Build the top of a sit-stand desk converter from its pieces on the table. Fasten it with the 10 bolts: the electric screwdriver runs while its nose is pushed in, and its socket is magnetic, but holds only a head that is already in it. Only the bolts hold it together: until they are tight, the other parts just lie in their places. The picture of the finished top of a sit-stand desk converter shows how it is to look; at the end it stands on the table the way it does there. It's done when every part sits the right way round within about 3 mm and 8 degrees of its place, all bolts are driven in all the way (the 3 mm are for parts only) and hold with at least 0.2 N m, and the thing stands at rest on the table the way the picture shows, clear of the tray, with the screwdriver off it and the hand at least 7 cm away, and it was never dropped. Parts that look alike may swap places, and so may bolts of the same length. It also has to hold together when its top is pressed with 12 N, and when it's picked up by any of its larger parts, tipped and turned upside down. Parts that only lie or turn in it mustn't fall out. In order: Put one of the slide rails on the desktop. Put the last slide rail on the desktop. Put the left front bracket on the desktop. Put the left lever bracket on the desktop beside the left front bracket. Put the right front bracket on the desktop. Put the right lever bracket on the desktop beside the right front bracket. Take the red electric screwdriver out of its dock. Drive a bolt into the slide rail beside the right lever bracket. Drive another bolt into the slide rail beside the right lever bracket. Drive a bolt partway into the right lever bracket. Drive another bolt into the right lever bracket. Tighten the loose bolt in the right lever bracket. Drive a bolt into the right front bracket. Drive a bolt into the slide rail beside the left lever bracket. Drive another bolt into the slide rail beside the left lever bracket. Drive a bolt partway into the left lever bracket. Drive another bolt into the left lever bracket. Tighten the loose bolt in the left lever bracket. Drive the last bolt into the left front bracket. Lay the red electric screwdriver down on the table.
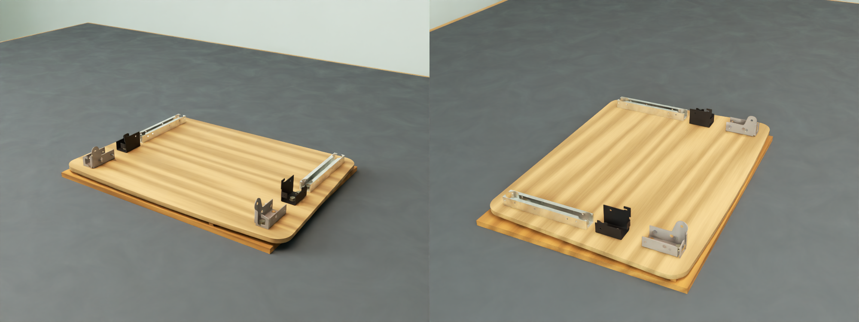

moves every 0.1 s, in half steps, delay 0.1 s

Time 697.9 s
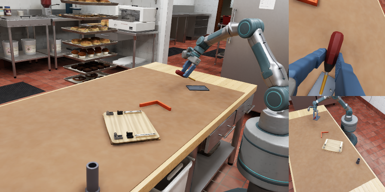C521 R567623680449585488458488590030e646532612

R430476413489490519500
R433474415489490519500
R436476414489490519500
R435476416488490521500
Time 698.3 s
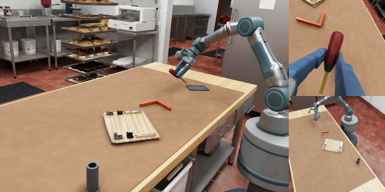C521 R552619662439576478454488588030e643529606

R435476416488490521500
R434476417489492519500
R435476416489492519500
R437478417488492518500
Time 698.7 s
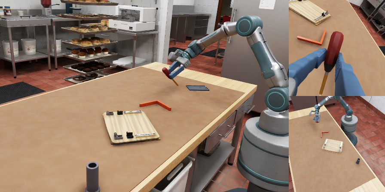C521 R538615645431565469450488586030e639528602

R438480418488492518500
R437480419488494518500
R436480421488494518500
R437482424489494516500
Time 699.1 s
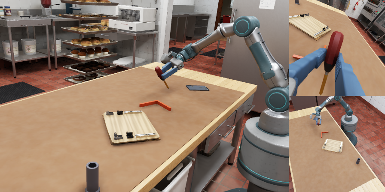C521 R524611628425553460447488584030e634528598

R438482427489494516500
R438482427486494517500
R438484427486494517500
R436486430487496516500
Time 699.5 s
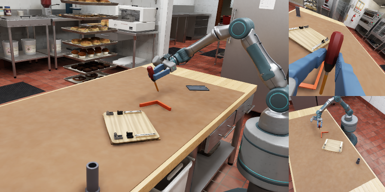C521 R508608610421538452444489582030e625532594

R436486430487496516500
R434486429487496516500
R434486429487496516500
R434488429487498516500
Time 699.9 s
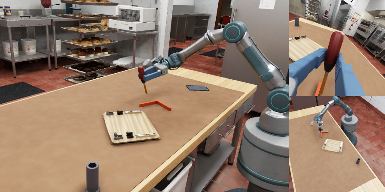C521 R495606597420527447443491582030e618536591

R434490429485498515500
R432492428486498513500
R430490429486498513500
R432488430486498513500
